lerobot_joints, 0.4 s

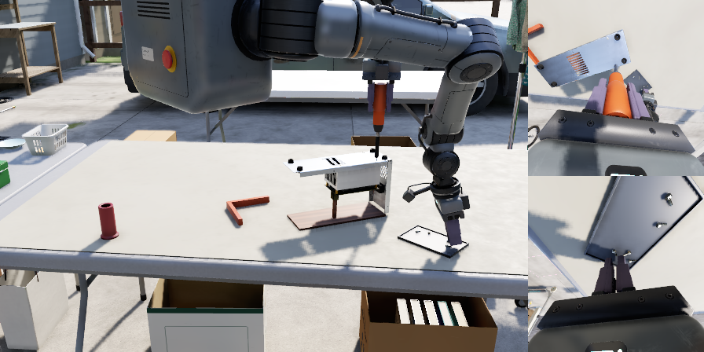R joints 83 26 -133 78 -46 -12 -172, 536 -273 29, 19 -17 -97, 67 74 0, 9. L joints 114 -2 -121 79 -63 29 34, 520 -20 319, 0 0 -100, 68 -74 1, 35. Torso joints 486. Base. Camera -522 -924 642, 55 75 -36, 80 -60 -2
{"right_j1.pos": 83.2, "right_j2.pos": 25.5, "right_j3.pos": -132.7, "right_j4.pos": 77.6, "right_j5.pos": -46.4, "right_j6.pos": -11.8, "right_j7.pos": -172.1, "right_grip.pos": 10, "left_j1.pos": 114.1, "left_j2.pos": -1.5, "left_j3.pos": -120.7, "left_j4.pos": 79.3, "left_j5.pos": -62.9, "left_j6.pos": 28.8, "left_j7.pos": 33.9, "left_grip.pos": 37, "t1.pos": 485.7, "forward.pos": 0.0, "left.pos": 0.0, "turn_left.pos": 0.0}

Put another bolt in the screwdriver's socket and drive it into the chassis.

{"right_j1.pos": 83.2, "right_j2.pos": 25.5, "right_j3.pos": -132.7, "right_j4.pos": 77.5, "right_j5.pos": -46.4, "right_j6.pos": -11.8, "right_j7.pos": -172.2, "right_grip.pos": 10, "left_j1.pos": 114.1, "left_j2.pos": -2.5, "left_j3.pos": -121.0, "left_j4.pos": 78.0, "left_j5.pos": -63.3, "left_j6.pos": 29.7, "left_j7.pos": 33.5, "left_grip.pos": 26, "t1.pos": 485.7, "forward.pos": -0.3, "left.pos": 0.1, "turn_left.pos": 0.0}
